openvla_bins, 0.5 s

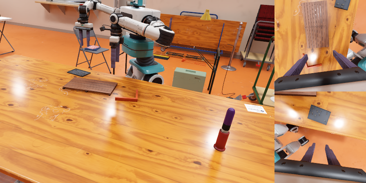R -416 -374 1585, -7 89 44, -96 -18 22, 44. L -136 -177 1225, -7 90 44, 10 -43 90, 112. Base. Camera 570, 7 -89 -44

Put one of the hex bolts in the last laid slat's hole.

128 124 135 128 131 129 88 121 126 130 128 132 129 223 128 128 183
